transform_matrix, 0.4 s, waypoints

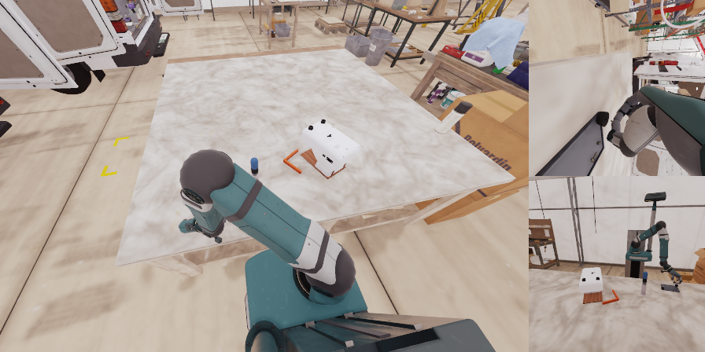R 381 428 35, 69 9 -72, -15 99 -3, 0, tips 19 41 106, 19 54 107, 7 45 63. Base. Camera 13 161 800, 59 -10 -80, -17 -99 0
matrix: -0.707 -0.155 0.690 0.381 -0.129 0.988 0.090 0.428 -0.696 -0.025 -0.718 0.035; gripper: 0.000; thumb: 0.019 0.041 0.106; index: 0.019 0.054 0.107; middle: 0.007 0.045 0.063
base: 0.000 0.000 0.000

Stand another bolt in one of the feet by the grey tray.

matrix: -0.482 -0.279 0.831 0.379 -0.197 0.958 0.208 0.430 -0.854 -0.063 -0.517 0.034; thumb: 0.018 0.043 0.105; index: 0.019 0.051 0.106
